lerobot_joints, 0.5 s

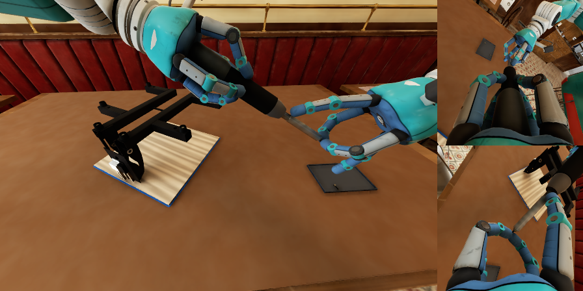R joints 62 63 -81 118 -79 32 -128, 372 -110 959, 0 71 -71, 100 0 0, 0, tips 0 -5 111, 76 0 122, 0 6 111, -76 0 122. L joints 61 59 -72 120 -70 24 -42, 373 35 1045, 1 -89 -45, -3 -45 89, 22, tips 0 17 122, 18 0 123, 0 -18 122, -18 0 123. Torso joints 518. Base. Head 12 42. Camera 158 18 1119, 73 16 -67, 21 -98 0
{"right_j1.pos": 62.4, "right_j2.pos": 63.4, "right_j3.pos": -81.1, "right_j4.pos": 118.1, "right_j5.pos": -79.1, "right_j6.pos": 32.1, "right_j7.pos": -128.1, "right_grip.pos": 0, "right_thumb_x.pos": 0.0, "right_thumb_y.pos": -5.2, "right_thumb_z.pos": 110.6, "right_index_x.pos": 75.6, "right_index_y.pos": 0.0, "right_index_z.pos": 122.2, "right_middle_x.pos": 0.0, "right_middle_y.pos": 5.6, "right_middle_z.pos": 110.6, "right_ring_x.pos": -76.0, "right_ring_y.pos": 0.0, "right_ring_z.pos": 121.7, "left_j1.pos": 60.7, "left_j2.pos": 58.5, "left_j3.pos": -71.8, "left_j4.pos": 120.2, "left_j5.pos": -70.0, "left_j6.pos": 24.1, "left_j7.pos": -42.2, "left_grip.pos": 17, "left_thumb_x.pos": 0.0, "left_thumb_y.pos": 17.0, "left_thumb_z.pos": 122.4, "left_index_x.pos": 17.6, "left_index_y.pos": 0.0, "left_index_z.pos": 123.0, "left_middle_x.pos": 0.0, "left_middle_y.pos": -18.4, "left_middle_z.pos": 121.9, "left_ring_x.pos": -17.7, "left_ring_y.pos": 0.0, "left_ring_z.pos": 122.9, "t1.pos": 518.5, "forward.pos": 0.0, "left.pos": 0.0, "turn_left.pos": 0.0, "pan.pos": 12.1, "tilt.pos": 42.0}

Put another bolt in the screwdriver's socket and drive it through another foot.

{"right_j1.pos": 62.4, "right_j2.pos": 63.4, "right_j3.pos": -81.1, "right_j4.pos": 118.1, "right_j5.pos": -79.2, "right_j6.pos": 32.1, "right_j7.pos": -128.1, "right_grip.pos": 0, "right_thumb_x.pos": 0.0, "right_thumb_y.pos": 1.7, "right_thumb_z.pos": 105.2, "right_index_x.pos": 76.0, "right_index_y.pos": 0.0, "right_index_z.pos": 121.8, "right_middle_x.pos": 0.0, "right_middle_y.pos": -6.0, "right_middle_z.pos": 101.4, "right_ring_x.pos": -75.6, "right_ring_y.pos": 0.0, "right_ring_z.pos": 121.9, "left_j1.pos": 61.1, "left_j2.pos": 58.2, "left_j3.pos": -72.0, "left_j4.pos": 120.1, "left_j5.pos": -70.2, "left_j6.pos": 23.9, "left_j7.pos": -41.7, "left_grip.pos": 6, "left_thumb_x.pos": -1.0, "left_thumb_y.pos": -13.0, "left_thumb_z.pos": 100.9, "left_index_x.pos": -24.4, "left_index_y.pos": -3.0, "left_index_z.pos": 84.0, "left_middle_x.pos": -1.0, "left_middle_y.pos": 20.6, "left_middle_z.pos": 90.9, "left_ring_x.pos": 23.3, "left_ring_y.pos": -3.0, "left_ring_z.pos": 87.9, "t1.pos": 518.5, "forward.pos": 0.0, "left.pos": 0.0, "turn_left.pos": 0.0, "pan.pos": 12.2, "tilt.pos": 41.9}
